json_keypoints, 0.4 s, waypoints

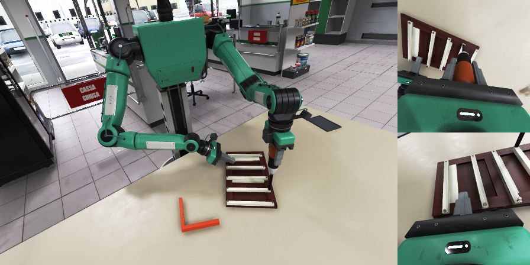R 533 67 22, 43 73 -53, 86 -50 0, 0. L 745 106 184, 0 -1 -100, 95 -30 0, 36. Base. Camera 1122 -288 643, -79 28 -55, 40 91 -11
{"right": {"points": [481.5, -21.2, 85.3, 524.2, 71.8, 21.9, 541.5, 61.8, 22.0]}, "left": {"points": [745.7, 107.8, 303.9, 772.0, 97.8, 184.0, 718.9, 114.8, 183.9]}, "base": [0.0, 0.0, 0.000]}

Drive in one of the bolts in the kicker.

{"right": {"points": [479.3, -25.5, 67.5, 520.2, 64.1, -1.8, 537.4, 54.0, -1.8]}, "left": {"points": [746.1, 108.0, 298.2, 768.2, 99.8, 178.3, 724.4, 113.7, 178.1]}}
